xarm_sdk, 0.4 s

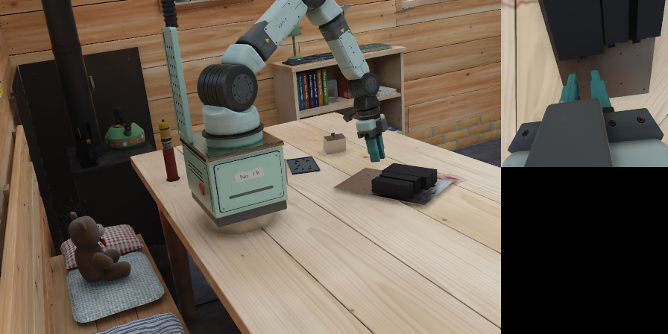R 468 13 76, 8 -15 -98, -89 -45 0, 22. Camera -417 -1296 622, 32 89 -33, 92 -37 -11
arm.set_servo_cartesian([467.6, 13.3, 75.5, -179.9, -9.9, -63.1])
arm.set_gripper_position(200)

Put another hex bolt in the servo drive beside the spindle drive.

arm.set_servo_cartesian([448.7, 49.8, 79.6, -188.8, -9.9, -42.5])
arm.set_gripper_position(272)
